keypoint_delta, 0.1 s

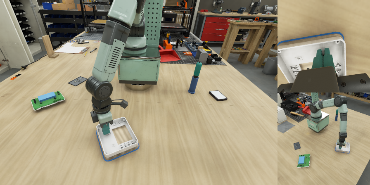R -134 497 425, 0 100 0, -45 0 89, 6. Camera 534, 1 57 82, 100 -2 0

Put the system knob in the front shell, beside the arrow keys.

R499503499498500505502500497
